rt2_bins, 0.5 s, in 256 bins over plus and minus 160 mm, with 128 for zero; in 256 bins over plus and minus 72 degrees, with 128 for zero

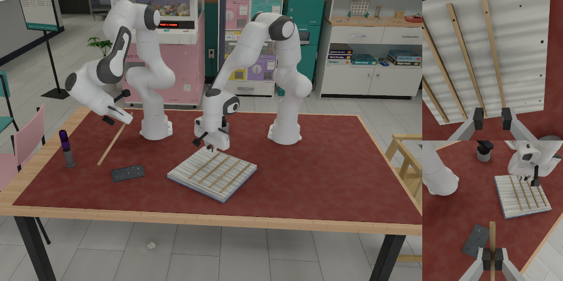R 471 -381 302, -42 50 -76, 67 73 11, 5. L 364 -27 110, 2 -3 -100, -67 -74 0, 24. Camera 1731 66 973, -86 -6 -51, -7 100 0

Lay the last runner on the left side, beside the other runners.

0 137 221 114 163 104 161 255 169 149 170 127 114 64 173
